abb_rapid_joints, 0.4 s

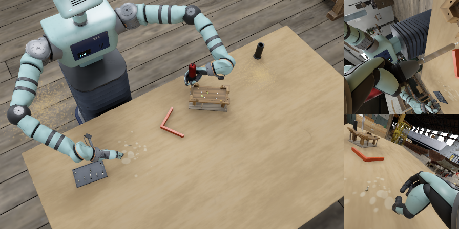R joints 80 57 -86 79 -48 35 131, 585 -125 78, -15 37 -92, 67 72 18, 5, tips 15 27 90, 15 52 92, 5 37 62. L joints 92 77 -100 66 -52 128 -55, 495 310 231, 23 -86 -46, 96 26 -1, 0, tips 12 -34 102, 17 -40 102, 3 -36 101. Torso joints 202. Base. Camera 1260 -231 1492, -44 27 -86, 51 86 0
T_ROB_R: MoveAbsJ [79.6,57.0,-86.0,78.8,-47.7,35.0,131.1], vmax, fine, tool0;
T_ROB_R: g_MoveTo 5.1;
T_ROB_R: Set_thumb [14.9,26.8,90.3];
T_ROB_R: Set_index [15.3,52.5,91.8];
T_ROB_R: Set_middle [5.5,36.5,62.0];
T_ROB_L: MoveAbsJ [91.6,77.0,-100.3,66.1,-52.2,127.8,-54.5], vmax, fine, tool0;
T_ROB_L: g_MoveTo 0.0;
T_ROB_L: Set_thumb [11.9,-33.9,101.5];
T_ROB_L: Set_index [17.1,-39.6,102.3];
T_ROB_L: Set_middle [3.4,-36.1,100.8];
Set_torso [202.3];
Set_base [0.0,0.0,0.0];

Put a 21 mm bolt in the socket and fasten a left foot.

T_ROB_R: MoveAbsJ [79.6,57.0,-85.9,78.8,-47.6,35.0,131.1], vmax, fine, tool0;
T_ROB_R: g_MoveTo 5.5;
T_ROB_R: Set_thumb [15.3,26.4,91.0];
T_ROB_R: Set_index [15.3,52.6,91.8];
T_ROB_R: Set_middle [5.5,37.1,61.4];
T_ROB_L: MoveAbsJ [91.4,76.9,-100.3,65.9,-52.4,127.7,-54.6], vmax, fine, tool0;
T_ROB_L: Set_thumb [15.9,-56.8,90.5];
T_ROB_L: Set_index [16.1,-22.6,92.3];
T_ROB_L: Set_middle [4.0,-33.7,99.1];
Set_base [0.0,-0.1,0.0];
